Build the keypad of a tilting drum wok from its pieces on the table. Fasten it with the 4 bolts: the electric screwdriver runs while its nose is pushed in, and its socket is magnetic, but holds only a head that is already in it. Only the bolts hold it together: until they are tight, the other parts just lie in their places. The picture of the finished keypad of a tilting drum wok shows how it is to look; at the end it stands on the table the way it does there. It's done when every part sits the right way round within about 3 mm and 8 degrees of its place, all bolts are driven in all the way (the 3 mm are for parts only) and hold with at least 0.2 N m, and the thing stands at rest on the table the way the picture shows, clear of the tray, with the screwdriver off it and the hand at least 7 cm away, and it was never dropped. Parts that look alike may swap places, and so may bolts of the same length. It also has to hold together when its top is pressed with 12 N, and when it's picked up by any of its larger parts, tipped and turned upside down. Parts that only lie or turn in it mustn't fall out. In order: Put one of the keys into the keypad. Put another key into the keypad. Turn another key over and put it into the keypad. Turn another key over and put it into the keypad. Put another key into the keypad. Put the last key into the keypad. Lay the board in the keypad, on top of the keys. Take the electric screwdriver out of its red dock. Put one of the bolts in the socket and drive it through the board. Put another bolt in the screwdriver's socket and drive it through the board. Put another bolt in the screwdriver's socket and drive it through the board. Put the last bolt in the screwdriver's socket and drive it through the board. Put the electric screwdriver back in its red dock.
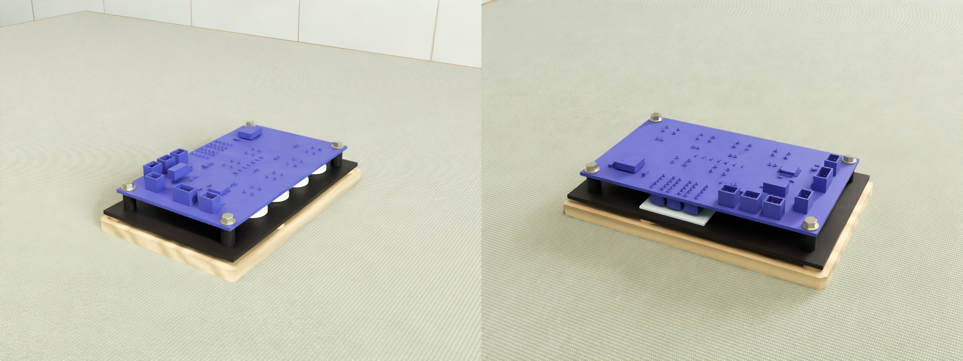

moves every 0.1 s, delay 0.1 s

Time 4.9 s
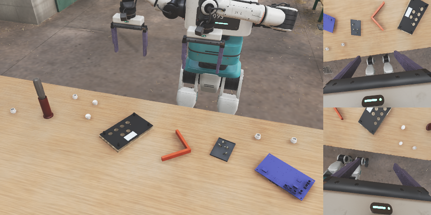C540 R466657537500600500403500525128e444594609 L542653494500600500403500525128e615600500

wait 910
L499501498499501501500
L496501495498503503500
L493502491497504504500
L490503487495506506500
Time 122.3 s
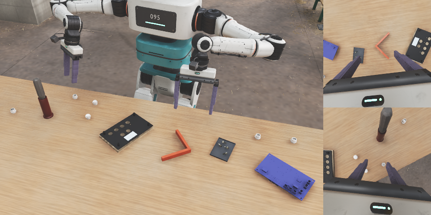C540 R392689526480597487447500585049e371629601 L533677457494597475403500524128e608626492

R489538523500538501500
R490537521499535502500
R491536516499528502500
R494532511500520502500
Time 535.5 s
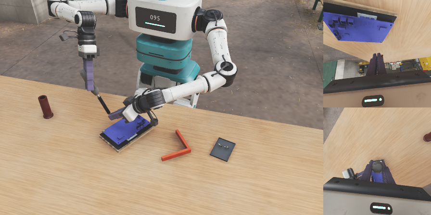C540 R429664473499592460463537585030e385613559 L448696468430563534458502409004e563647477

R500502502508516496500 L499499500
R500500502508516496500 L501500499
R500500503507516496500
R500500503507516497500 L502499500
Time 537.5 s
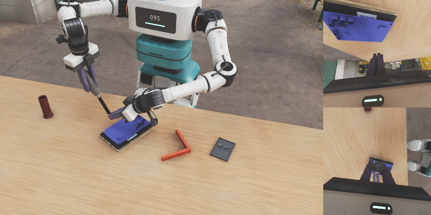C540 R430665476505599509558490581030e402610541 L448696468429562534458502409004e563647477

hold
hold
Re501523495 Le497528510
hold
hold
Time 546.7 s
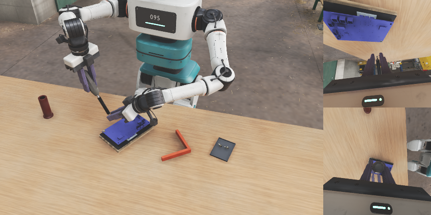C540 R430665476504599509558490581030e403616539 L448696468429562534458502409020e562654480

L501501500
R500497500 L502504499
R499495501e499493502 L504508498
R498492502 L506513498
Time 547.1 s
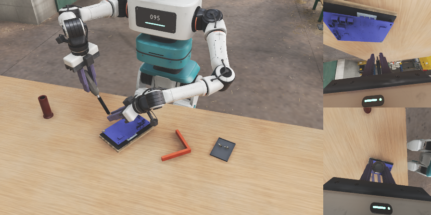C540 R430665476504599509558490581030e402615540 L448697468429562534458502409020e562654480

R497491502500499500500e498490503 L507515497
R500494501499497500500 L506511498502498499500
R505498500498493499500e498492503 L504505499505496497500
R511500500496486499500 L504504500510492494500
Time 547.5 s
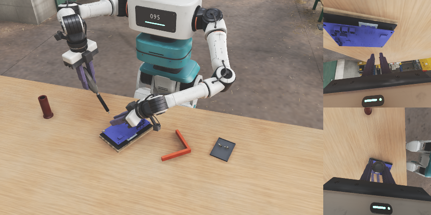C540 R429662477504600508555491583030e401612541 L451702467429562534460505408020e564656481

R516499500494480498500 L505503499515488491494
R523501500492473498500e496500504 L508503499521483487500
R528503500491467499500 L509502499526478484500
R532503500490462499500 L509501500529475482500
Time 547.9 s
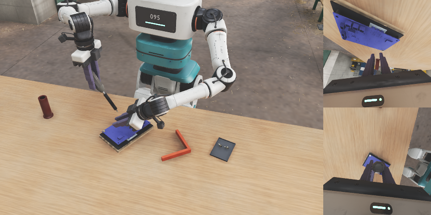C540 R438663477504600500523499597030e400612542 L454704466432564536484534408014e564655480

R534502499489460500500 L509500500530474480500
R534504499488460501500 L509500500530473479500
R535504499488460503500 L509500500530472479500
R535503499488461504500 L509500500530472479500
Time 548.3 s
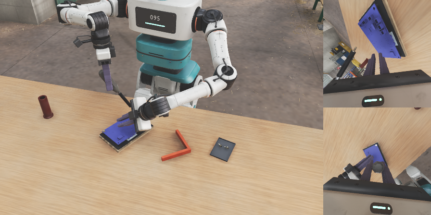C540 R453665477507599486463516591030e400614542 L457703466437567539533569435014e564650479

R535503499488461506500 L509501500529472478500
R535503499488461507500 L509500500528472478500
R535504499488461508500 L509499501528471478500
R534503499487462510500 L509500500527471477500
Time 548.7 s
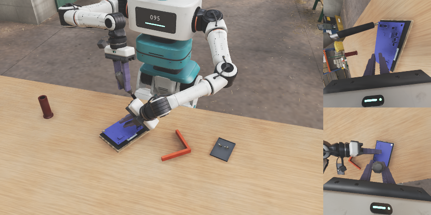C540 R468667477510596473417523550030e403616539 L461703466442569543573568491014e564647477

R534503500487463511500 L509501500526471477500
R531504500488466511500 L509501500525472477500
R527508500490470510500 L508502500524473478500
R522511500492477509500 L506505500520477481500
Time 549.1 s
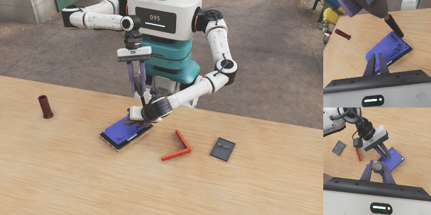C540 R482669477512591461401511495030e408616536 L465704466447571546582532547014e563643476

R516513501494483507500 L506508500516481484500
R510513501496490504500 L504509500511486489500
R504512500498495501500 L502510501507492493500
R502509500 L501509500503496497500
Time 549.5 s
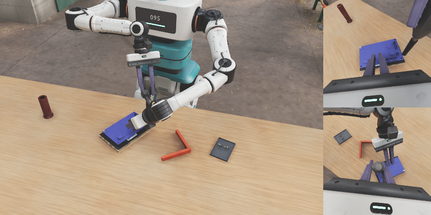C540 R488676477513589456404500473030e410618534 L467707466449571548571502571014e561643476

R500506500500500500500 L500507500501499499500
R500503501
hold
R499499500
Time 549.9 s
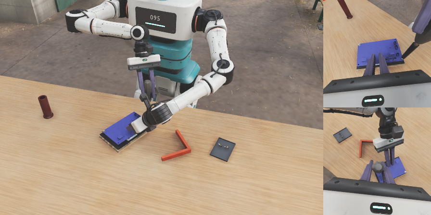C540 R489678477513589456404501472030e410619534 L467710466450571549569499572014e560644476

hold
hold
hold
hold
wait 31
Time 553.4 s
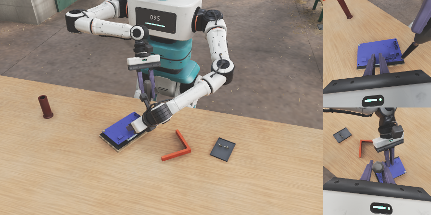C540 R488678477513589456404501472030e410619534 L467710466450571549569500572014e560644476

hold
hold
hold
hold
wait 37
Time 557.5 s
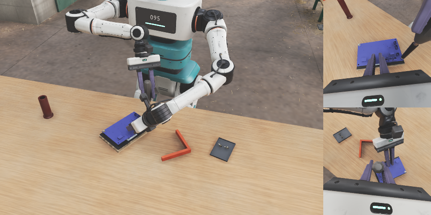C540 R488678477513589456404501472030e410619534 L467710466450571549569500572014e560644476

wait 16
L500501500
R500500501 L500503500
R500501501499500500500 L500506500500500501500
R500501500 L501506500
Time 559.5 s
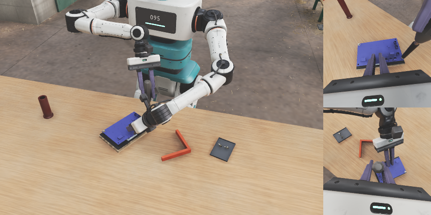C540 R488678477513588455404500472030e410619534 L467711466449571549569500572014e560645477

R500501500 L501505500501500501500
R500501500 L500504500
R500501500 L499504501
R500501500 L500503500
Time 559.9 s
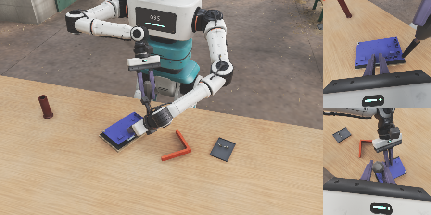C540 R488679477513588455404500472030e410620534 L467713466449570549569500572014e560646477

L500502500
R501500500 L500502500
L500503500
R501500501
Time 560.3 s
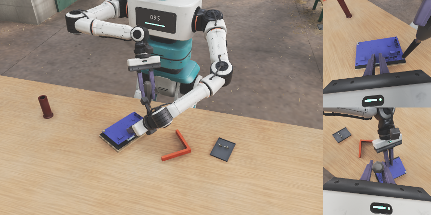C540 R489679477513588455404500472030e410620534 L467713466449570549569500572014e560646477

R500500502
hold
R498500500
hold
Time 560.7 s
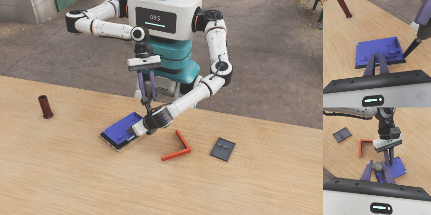C540 R489679477513588455404500472030e409620534 L467713466449570550569500572014e560647477

R499500499
R500500499
R500500499
R501501500
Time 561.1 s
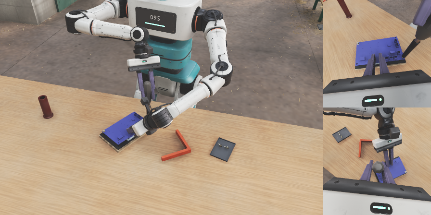C540 R488680477513588455404500472030e409620534 L467713466449570550569500572014e560647477

hold
R500500500
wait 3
Re500492500 Le502505502
hold
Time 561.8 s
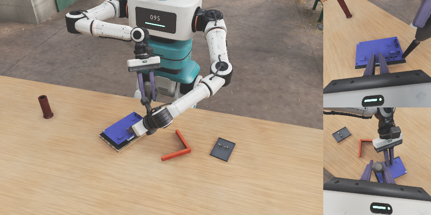C540 R488680477513588455404500472030e410619534 L467713466449570550569500572014e560647477

hold
hold
hold
hold
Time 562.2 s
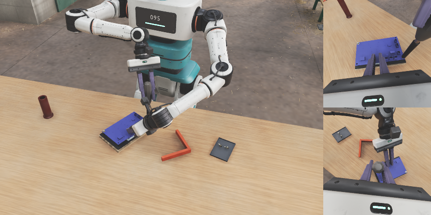C540 R488680477513588455404500472030e410618534 L467713466449570549569500572014e560647477

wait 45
R500502500
R500505500
R500506500
R500506500
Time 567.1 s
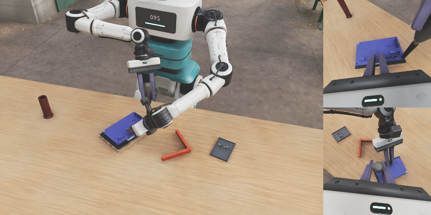C540 R488682477513588455404500472030e410619534 L467713466449570550569500572014e560647477

R500507500
hold
R500505500
R500506500
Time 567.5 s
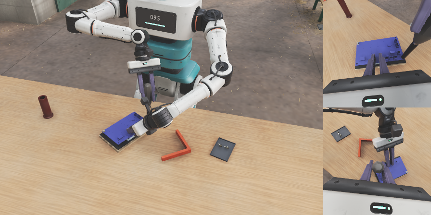C540 R489682477513588455404500472030e410619534 L467713466449570549569500572014e560647477

hold
R500506500
hold
R500506500
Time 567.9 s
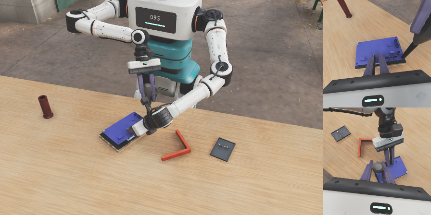C540 R489683477513588455404500472030e410620534 L467713466449570549569500572014e560647477

hold
R500506500
hold
R500507500
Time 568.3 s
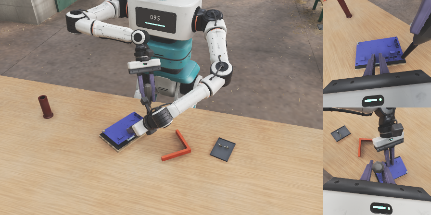C540 R489683477513588455404500472030e410620534 L467713466449570549569500572014e560647477

hold
hold
hold
hold
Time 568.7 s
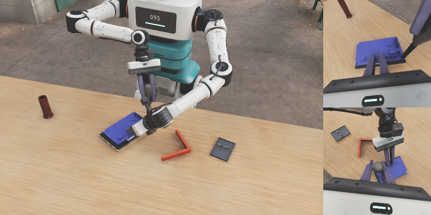C540 R489683477513588455404500472030e410620534 L467713466449570549569500572014e560647477

R500507500
hold
hold
hold
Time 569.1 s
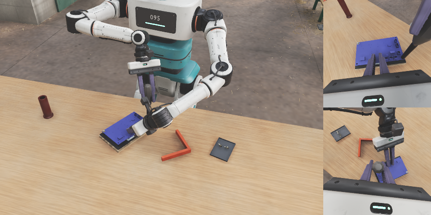C540 R489683477513588455404500472030e410620534 L467713466449570549569500572014e560647477

hold
hold
R500507500
hold
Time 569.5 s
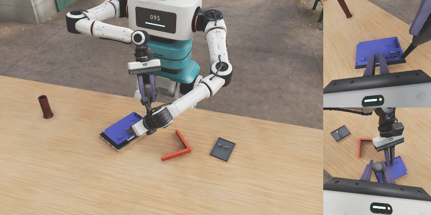C540 R489684477513588455404500472030e410620534 L467713466449570549569500572014e560647477

hold
R500507500
hold
hold
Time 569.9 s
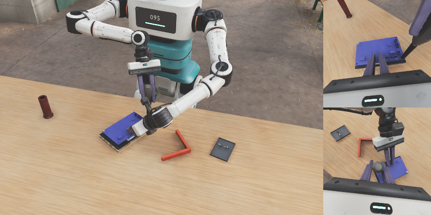C540 R489684477513588455404500472030e410620534 L467713466449570549569500572014e560647477

R500507500
hold
R500507500
hold
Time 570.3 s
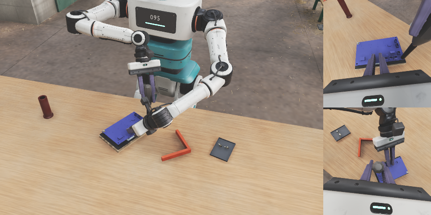C540 R489684477513588455404500471030e410620534 L467713466449570549569500572014e560647477

hold
hold
hold
hold
R500508500
hold
R500507500
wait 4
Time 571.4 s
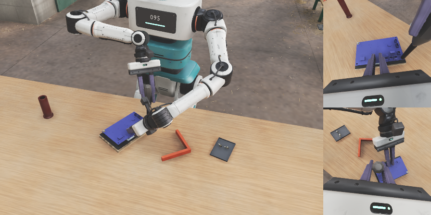C540 R489684477513588455404500472030e410620534 L467713466449570549569500572014e560647477

hold
hold
hold
hold
